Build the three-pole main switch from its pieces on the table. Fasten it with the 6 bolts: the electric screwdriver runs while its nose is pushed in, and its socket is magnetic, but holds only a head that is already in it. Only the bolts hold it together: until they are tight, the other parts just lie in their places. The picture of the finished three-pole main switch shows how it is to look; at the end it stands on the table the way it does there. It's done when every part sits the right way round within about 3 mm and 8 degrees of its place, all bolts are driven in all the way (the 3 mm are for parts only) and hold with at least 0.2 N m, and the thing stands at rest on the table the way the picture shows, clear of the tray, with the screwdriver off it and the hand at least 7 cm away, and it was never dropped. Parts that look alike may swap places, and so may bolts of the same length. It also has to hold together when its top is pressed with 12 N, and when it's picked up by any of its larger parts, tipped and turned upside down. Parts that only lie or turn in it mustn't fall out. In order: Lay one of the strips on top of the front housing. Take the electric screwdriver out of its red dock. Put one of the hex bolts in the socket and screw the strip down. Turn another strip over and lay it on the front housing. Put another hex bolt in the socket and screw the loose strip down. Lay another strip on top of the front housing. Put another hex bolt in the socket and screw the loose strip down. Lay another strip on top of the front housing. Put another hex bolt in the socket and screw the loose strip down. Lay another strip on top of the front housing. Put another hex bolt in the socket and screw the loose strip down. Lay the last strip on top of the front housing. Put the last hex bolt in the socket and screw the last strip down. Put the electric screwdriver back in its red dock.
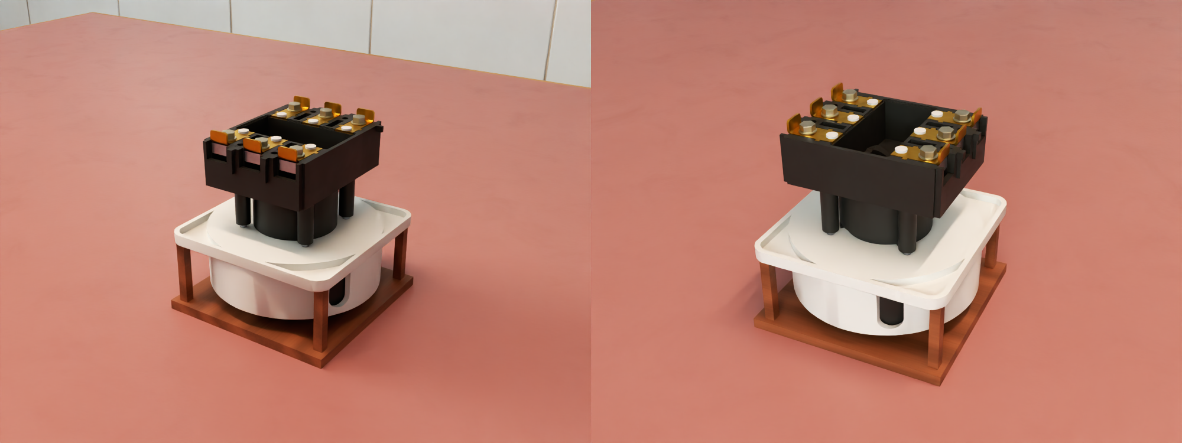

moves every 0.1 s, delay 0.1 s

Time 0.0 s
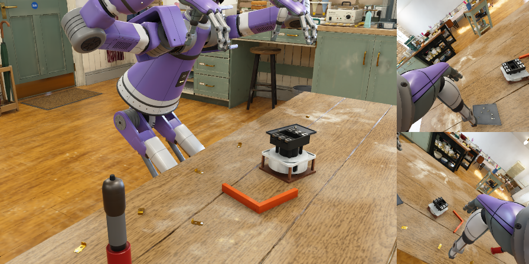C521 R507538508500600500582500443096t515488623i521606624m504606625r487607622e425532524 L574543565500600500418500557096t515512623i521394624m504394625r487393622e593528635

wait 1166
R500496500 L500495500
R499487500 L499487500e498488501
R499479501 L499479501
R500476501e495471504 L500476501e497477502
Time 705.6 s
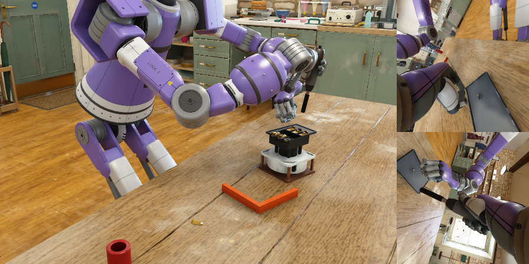C521 R598565541589539524477492597000t564597579i521534579m506530568r489529566e498573486 L578611564524591467575504566000t517459606i519447607m507455563r489457556e549555655

L501496492487511491500
L502496492487510491500
L502496492486510492500
L502496492485511493500i504516487
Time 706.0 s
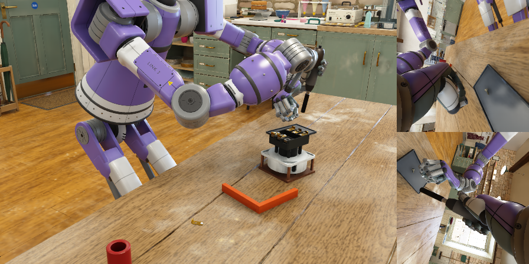C521 R598565541589539524478492597000t564597579i521534579m506530568r489529566e498573486 L579609560529579447584505553000t518460606i519447607m507455563r489457556e547557656

L503496492486511493500
L503496491486511493500
L503496490485510494500
L503496489484510495500
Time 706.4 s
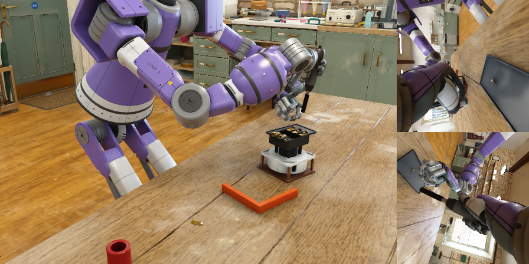C521 R598565541589539524478492597000t564597579i521534579m506530568r489529566e498573486 L580607556526563427592506538000t518460606i519447607m507455563r489457556e544565653

L503496489485510496500
L504493484487509496500
L505490479489508497500
L505488479493505498500
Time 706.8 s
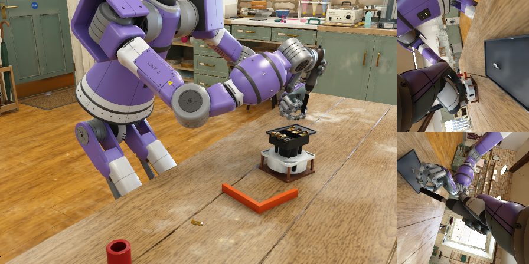C521 R598565541589539524478492597000t564597579i521534579m506530568r489529566e498573486 L581603550518544412597506523000t518460606i519447607m507455563r489457556e544574646

L504489483
L502493490500500500500e507498494
L500496497
hold
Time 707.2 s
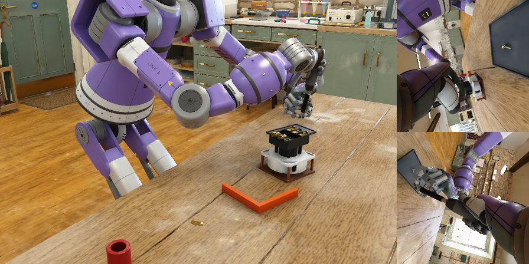C521 R598565541589539524478492597000t564597579i521534579m506530568r489529566e498573486 L582599543515541410598506520000t518460606i519447607m507455563r489457556e547576640

hold
L500500500
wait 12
Lt503482488
hold
hold
Li504517487
R500499500500501501500 L500500500499499500500
R500499499500503501500 L500500500499498499500
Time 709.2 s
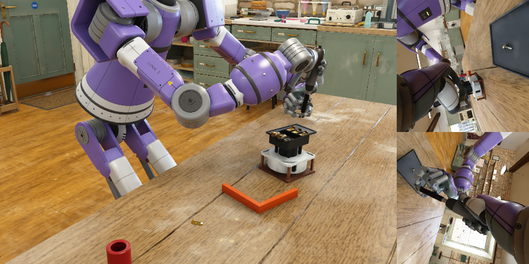C521 R598565541589540524478492597000t564597579i521534579m506530568r489529566e498573486 L582599543516541410598506520000t518460606i519447607m507455563r489457556e548576640

R499499499500505501500 L500500500499495497500
R499500498499508502500 L499500500498492495500
R499500498499509502500 L499501500497490494500
R499500498499510502500 L499501500497490494500
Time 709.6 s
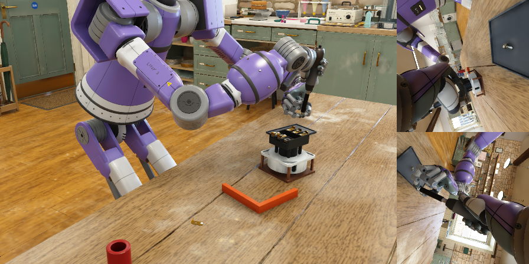C521 R598565540590541515487492599000t564597579i521534579m506530568r489529566e497574486 L583599543526537411596502528000t518460606i519447607m507455563r489457556e545576643

R499500497499509502500 L499500500497491495500
R499499498499507502500 L499500499498494496500
L500500499498496498500
R500500499500502501500 L500500500499498499500
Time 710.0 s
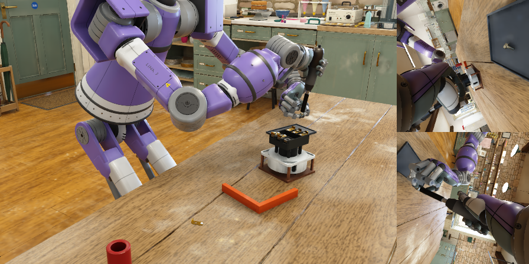C521 R598566538590543504499493600000t564597579i521534579m506530568r489529566e496575485 L583599543538532413592497539000t518460606i519447607m507455563r489457556e540577647

hold
R500499500
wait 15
Li504517486
hold
L500499500
L499498500499501499500
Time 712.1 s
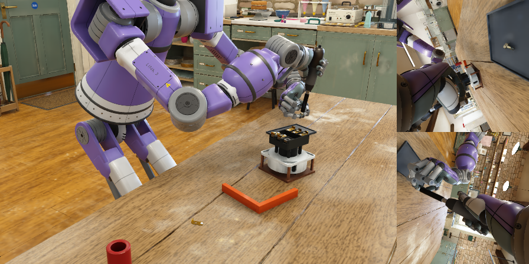C521 R598566538590543503500493600000t564597579i521534579m506530568r489529566e496575486 L583599543539532414592496540000t518460606i519447607m507455563r489457556e539577648

L499497500496501497500
L500498499493501496500
L500498499494500497500
L500498500497500499500
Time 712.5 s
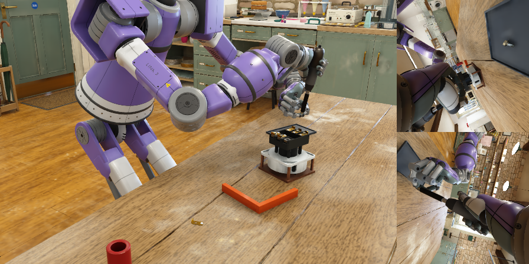C521 R598566538590543503500493600000t564597579i521534579m506530568r489529566e496575486 L583598543539526412592495539000t518460606i519447607m507455563r489457556e537579647

L500499500
hold
L501500499
L501499499502500501500e505496501
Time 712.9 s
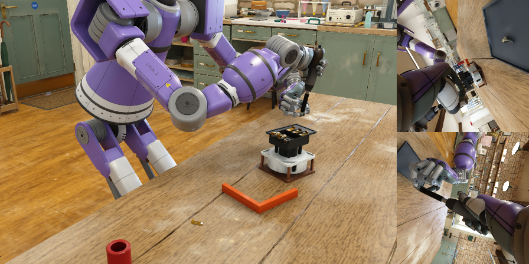C521 R598566538590543503500493600000t564597579i521534579m506530568r489529566e496575486 L583597543539523411592495539000t518460606i519447607m507455563r489457556e536580646

L500499499504502502500
L500499500506506503500
L501500500508508504500
L501500500508506504500
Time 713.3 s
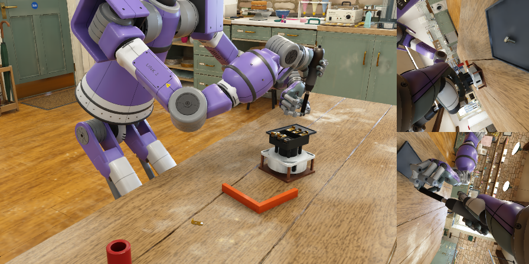C521 R598566538590543503500494600000t564597579i521534579m506530568r489529566e496575485 L583597543535528411593496535000t518460606i519447607m507455563r489457556e540578646

L500500500507500503500
L499500500505493501500
L498500500503488499500e495490515
L498500500502486498500
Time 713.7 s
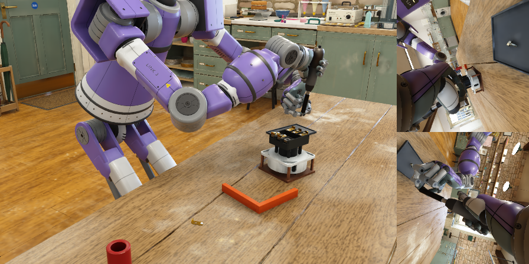C521 R598566538590543503499494600000t564596579i521534579m506530568r489529566e496575486 L583597543533539414594497535000t518460606i519447607m507455563r489457556e544574646

L499500500501493499500
L500499501499504500500
L501500500499508501500
hold
